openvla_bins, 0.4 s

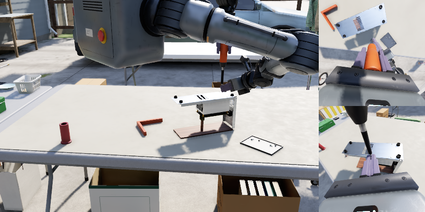R 274 -75 1330, -52 17 83, 80 -22 55, 2. L 263 -227 1285, 1 93 36, 98 6 -18, 35. Base. Camera 642, -2 -93 -36

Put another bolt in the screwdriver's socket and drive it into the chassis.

128 128 128 128 128 128 1 128 129 129 128 128 128 67 128 128 128
